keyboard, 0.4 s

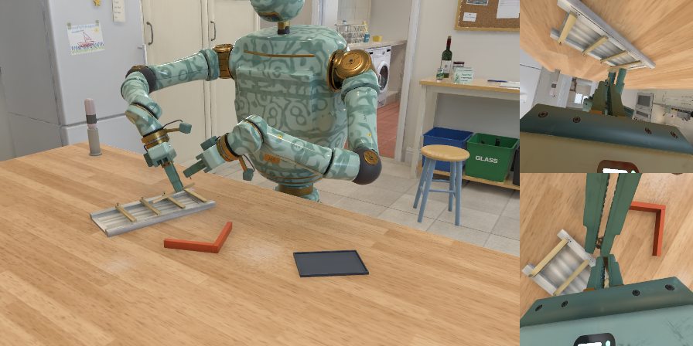R -209 431 1101, 40 91 -15, 7 -19 -98, 8. L -178 391 1109, -77 56 30, -37 -1 -93, 6. Base. Camera 1286, 0 33 94, 100 -1 0

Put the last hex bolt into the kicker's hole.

R> x8 L> d2 f5 x6
